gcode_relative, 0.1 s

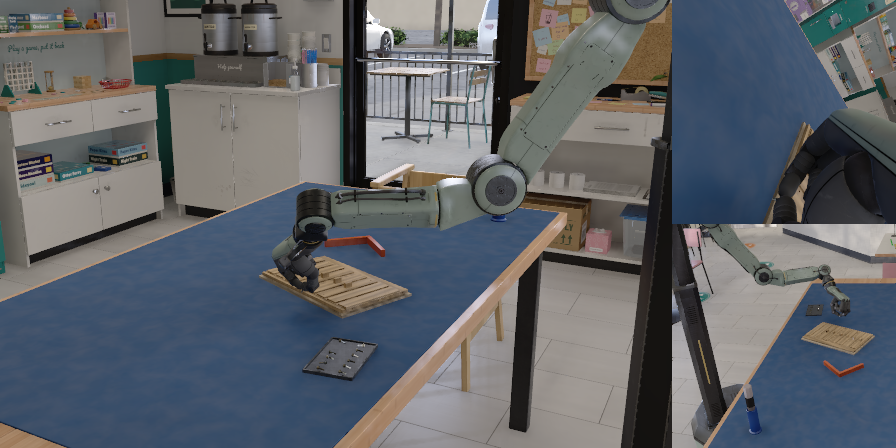R 640 -217 50, -32 -25 -91, 56 -83 3, 0, tips 22 46 129, 25 66 131, 8 52 84, -13 50 75. Base. Camera 757 1294 637, -12 -95 -28, -99 12 -1

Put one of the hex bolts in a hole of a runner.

G91 G1 X2.8 Y-10.9 Z1.0 A-1.1 B1.6 C3.3 S0.0
